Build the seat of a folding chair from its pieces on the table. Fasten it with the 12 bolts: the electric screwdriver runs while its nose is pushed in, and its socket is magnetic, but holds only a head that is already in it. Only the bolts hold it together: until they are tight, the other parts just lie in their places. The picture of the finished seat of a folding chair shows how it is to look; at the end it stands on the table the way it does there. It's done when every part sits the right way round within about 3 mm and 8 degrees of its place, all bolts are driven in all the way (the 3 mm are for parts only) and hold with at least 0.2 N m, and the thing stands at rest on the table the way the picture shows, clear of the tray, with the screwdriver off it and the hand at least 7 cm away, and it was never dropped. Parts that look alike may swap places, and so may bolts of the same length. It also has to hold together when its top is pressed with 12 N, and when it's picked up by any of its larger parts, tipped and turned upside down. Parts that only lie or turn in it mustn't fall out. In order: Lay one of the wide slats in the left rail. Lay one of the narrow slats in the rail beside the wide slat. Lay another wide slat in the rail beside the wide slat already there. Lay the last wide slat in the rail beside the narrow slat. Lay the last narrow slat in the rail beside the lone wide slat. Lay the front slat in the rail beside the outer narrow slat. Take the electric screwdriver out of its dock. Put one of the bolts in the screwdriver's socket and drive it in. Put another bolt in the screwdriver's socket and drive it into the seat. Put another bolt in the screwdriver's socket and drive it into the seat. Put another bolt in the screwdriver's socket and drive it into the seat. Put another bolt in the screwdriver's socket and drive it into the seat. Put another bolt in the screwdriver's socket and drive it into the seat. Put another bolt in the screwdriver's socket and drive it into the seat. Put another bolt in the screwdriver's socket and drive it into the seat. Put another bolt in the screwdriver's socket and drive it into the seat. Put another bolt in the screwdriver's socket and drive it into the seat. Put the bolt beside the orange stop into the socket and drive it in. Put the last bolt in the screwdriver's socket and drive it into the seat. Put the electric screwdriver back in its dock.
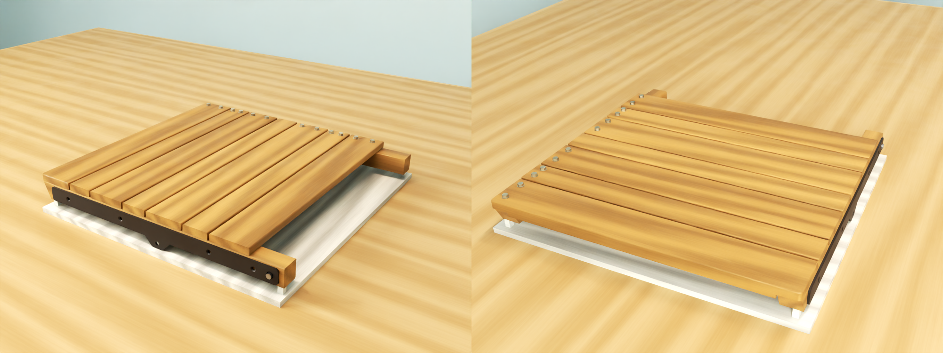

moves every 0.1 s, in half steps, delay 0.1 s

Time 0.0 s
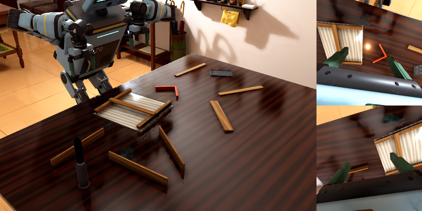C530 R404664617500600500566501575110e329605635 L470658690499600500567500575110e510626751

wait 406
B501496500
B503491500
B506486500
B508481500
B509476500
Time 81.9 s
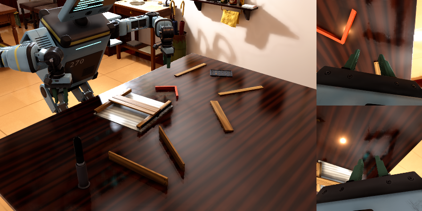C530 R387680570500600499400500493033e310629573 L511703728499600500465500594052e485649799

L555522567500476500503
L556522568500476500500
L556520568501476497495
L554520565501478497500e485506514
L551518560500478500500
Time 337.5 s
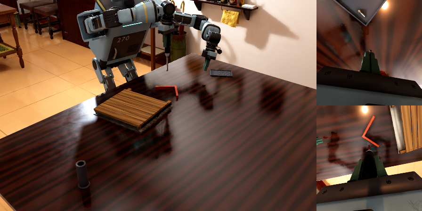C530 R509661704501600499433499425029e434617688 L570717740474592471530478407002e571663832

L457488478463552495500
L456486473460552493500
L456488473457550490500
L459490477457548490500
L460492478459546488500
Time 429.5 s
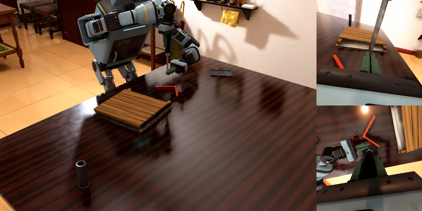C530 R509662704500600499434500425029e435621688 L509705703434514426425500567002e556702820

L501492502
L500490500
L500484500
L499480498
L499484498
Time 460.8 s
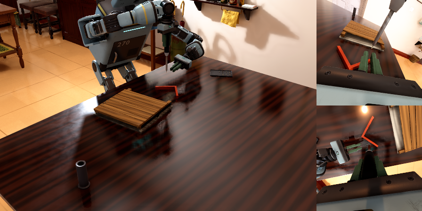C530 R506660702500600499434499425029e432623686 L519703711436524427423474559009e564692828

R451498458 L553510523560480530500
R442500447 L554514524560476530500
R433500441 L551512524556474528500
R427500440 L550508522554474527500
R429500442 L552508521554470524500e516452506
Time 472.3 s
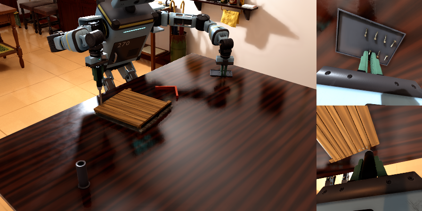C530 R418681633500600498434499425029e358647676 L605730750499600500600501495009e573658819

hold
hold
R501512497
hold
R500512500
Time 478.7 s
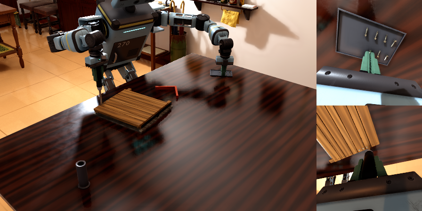C530 R418682633500600498434499425029e358647676 L605730750500600500600500495002e573658819

hold
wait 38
R502508499 L500502500
R499502498 L500496500
R500492500 L497482499501502502500
R501482502 L495470496498506501500
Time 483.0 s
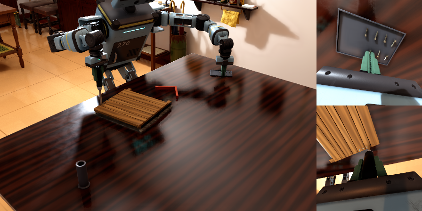C530 R418681633500600499434499425029e358647676 L605729750500600500600501494002e573658819

R510468508 L486464493495516503500
R524454518 L476464489492528505500
R541460530 L466474484487544509500
R554468539 L456484481480556510500
R563474550 L451488479478560510500
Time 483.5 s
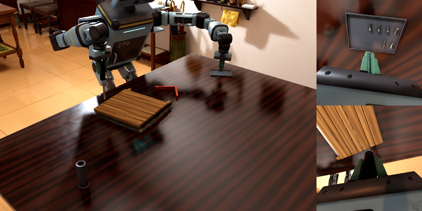C530 R426672638500600499433499425029e363643674 L597720746492599491592504462002e573656823

R568480561e533476493 L451490479477558508500
R569484562e533468495 L449490476474560505500
R569486558 L449490476472562504500
R571486558 L447492477469562504500
R578484561e554472496 L449490476467560500500
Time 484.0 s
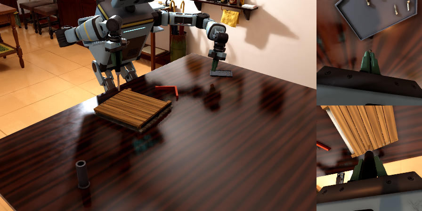C530 R443668653500600499433499425029e372638672 L584718741480595477561494421002e573658827

R577486560e555460500 L451492479467558497500
R572486556 L450492482466556496500
R570488557 L449492481462554493500
R571492558 L448492479460554493500
R577488560e569478507 L449488476458554491500
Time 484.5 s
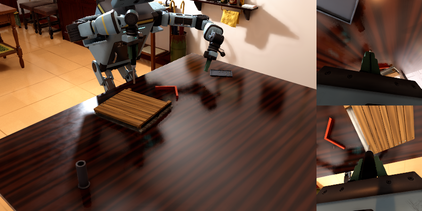C530 R463665669500600499433499425029e388631672 L570715735467586461513463408002e573662831

R580488557 L449490476456554488500
R576490555 L450490478455550486500
R569492555 L453490478457546485500
R568494553 L453488478456544483500
R571496554 L450488478453544483500e498518504
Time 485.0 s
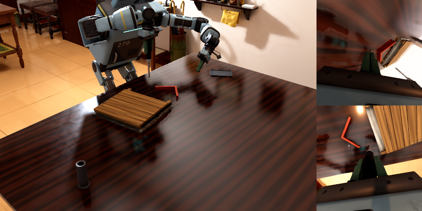C530 R484662685500600499434499425029e408626675 L557712729455573448467432434002e572668834

R571494554e569486529 L450492478449544481500
R569490555 L450492478448542479500
R567490552 L450492478448538479500
R561494546 L451494479448534479500
R549496535 L449494481446532476500
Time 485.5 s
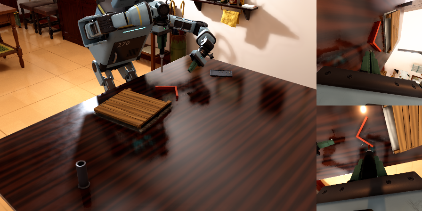C530 R502661699500600499434499425029e427623683 L543710723445555437437423489002e571674834

R534500526 L449494481445530474500
R517502515 L446492480444528472500
R507504507 L447492477441526472500
L448494479444522472500
L452496481444518472500
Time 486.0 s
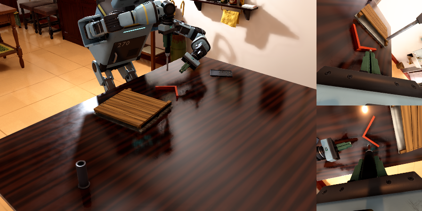C530 R509662704500600499434499425029e435623688 L529708717438534429424451543002e567686833

R500498500 L455496482444516472500
L455494482446514473500
L456494476457510478500
L455496472469508485500
L463498472482504490500e489516469
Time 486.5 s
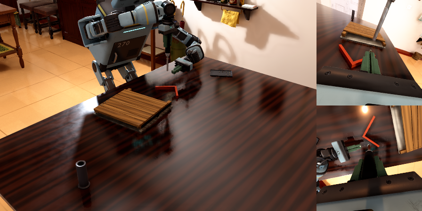C530 R509662704500600499434499425029e435623688 L517707711435516426424495565002e559701829

L472500475
L484498482499500498500
L491500489
L495500496
hold
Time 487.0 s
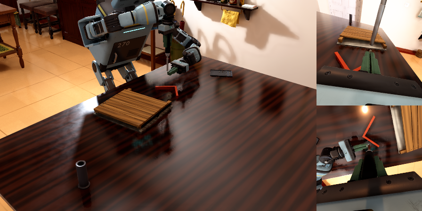C530 R509662704500600499434499425029e436623688 L511707706434514426425501566002e558703823

hold
L500500500
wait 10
L497500499
L495500496
L494500494
L496500493
L497498495
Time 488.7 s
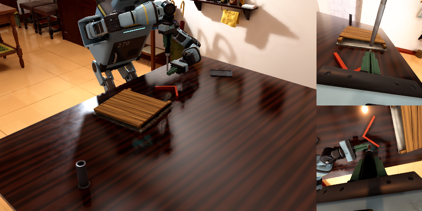C530 R509662704500600499434499425029e435623688 L510707705434514426425501566002e557703821

L495498496
L493496497
L495496496
L498494497
L500494500
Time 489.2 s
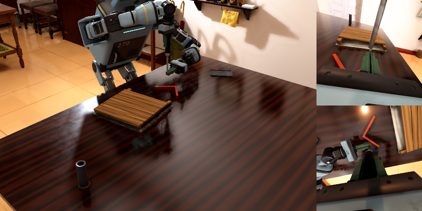C530 R509662704500600499434499425029e435623688 L509706704434514426425501566002e558703820

L500494500
L500496500
L499494498
L500490500
L500486500
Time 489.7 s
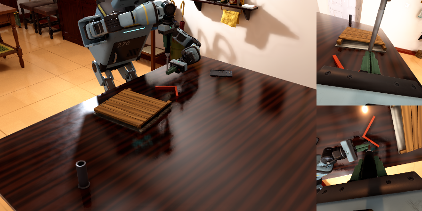C530 R509662704500600499434499425029e435623688 L509705703434514426425501566002e558702820

L500482500
L499484498
L499488498
hold
hold
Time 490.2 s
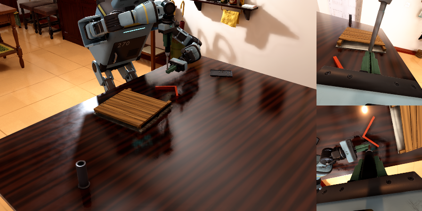C530 R509660704500600499434499425029e436623689 L509703703434515426425501566002e559700819

L500496500
L501500502
hold
hold
hold
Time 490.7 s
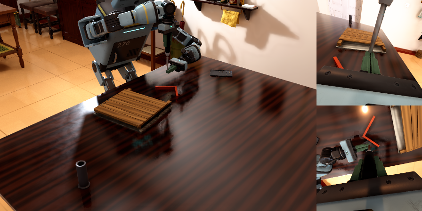C530 R509661704500600499434500425029e436623689 L509702703434514426425501566001e559700820

hold
hold
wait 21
L500498500498500501514
L500498500498500501508
hold
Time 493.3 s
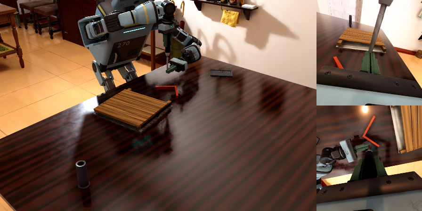C530 R509661704500600499434500425029e436623689 L509703703434514426425501566008e559701820

hold
hold
L502498503
R500502500 L504498507
R498500501 L514500515502500499500
R497498499 L526502521506500498500
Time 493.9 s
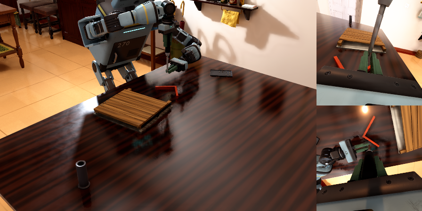C530 R509661704501600499434500425029e435623689 L510702705435514426425501566009e559700821

R492496495 L541508530514498496500
R486492490 L557510539524498494500
R475492480 L568510546531496489500
R464496471 L574512552536496489500
R451500458 L582514556540494488500
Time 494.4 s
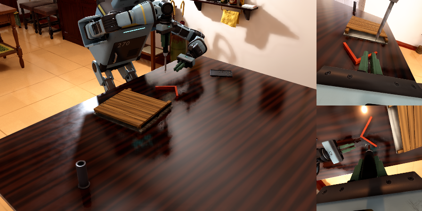C530 R504660700501600499434499425029e430623685 L526705716438536430423491563009e567688831

R440502448e435502466 L590514558542492484500
R431500442 L590512558542490484500
R425498439 L588512555542490484500
R425498439 L585518554541488483500
R427498440 L588520558540486481500
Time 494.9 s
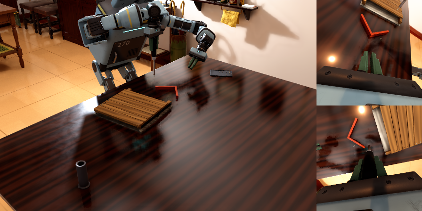C530 R485661684501600499434500425029e411625676 L550708732452568445415480549009e571674839

R430500443 L586518563540486481500
R428500444 L586514563538486482500
R427502443e427510490 L585514557536486482500
R426504441 L585512554535484480500
R426506441500500500500 L588514558536484479500
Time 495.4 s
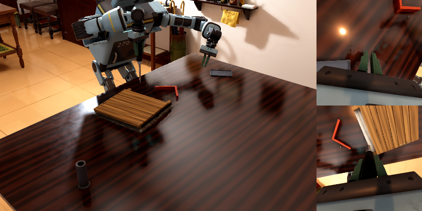C530 R467662670501600499434500425029e395628673 L572712747470589465407481531009e572668841

R426506441 L589520564535482477500
R427506443 L588524562534482475500e503484498
R428508444e441514505 L582522556531484478500
R430508443 L567522545525486479500
R431508445 L550528532520490482500
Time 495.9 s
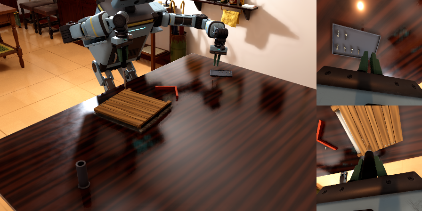C530 R447664654501600499434500425029e378633672 L595717763493599491401494511009e573664840

R427512443 L532534520514494489500
R420512440 L515534509507496493500
R419510441 L507528503
R421510441 L500518500
R435512447 L500508500500500500500
